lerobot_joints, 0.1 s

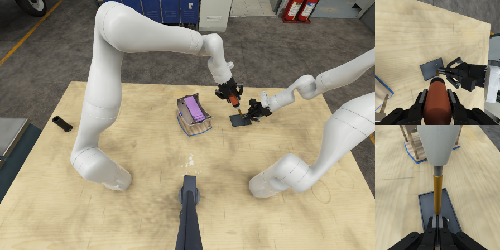R joints -43 46 -29 118 -24 32 128, 432 -312 49, 5 56 -83, 100 -9 0, 2. L joints 36 41 -13 78 -21 44 -27, 441 -201 191, -5 -50 -86, -7 -86 50, 36. Camera -93 3 810, 51 2 -86, 5 -100 0
{"right_j1.pos": -43.5, "right_j2.pos": 46.0, "right_j3.pos": -28.6, "right_j4.pos": 117.6, "right_j5.pos": -23.9, "right_j6.pos": 32.2, "right_j7.pos": 127.7, "right_grip.pos": 2, "left_j1.pos": 36.0, "left_j2.pos": 40.9, "left_j3.pos": -13.4, "left_j4.pos": 78.4, "left_j5.pos": -20.8, "left_j6.pos": 43.5, "left_j7.pos": -26.9, "left_grip.pos": 43}

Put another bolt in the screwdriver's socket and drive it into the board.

{"right_j1.pos": -43.5, "right_j2.pos": 46.0, "right_j3.pos": -28.6, "right_j4.pos": 117.6, "right_j5.pos": -24.0, "right_j6.pos": 32.3, "right_j7.pos": 127.7, "right_grip.pos": 0, "left_j1.pos": 35.2, "left_j2.pos": 41.3, "left_j3.pos": -15.0, "left_j4.pos": 78.1, "left_j5.pos": -19.3, "left_j6.pos": 43.4, "left_j7.pos": -21.6, "left_grip.pos": 24}
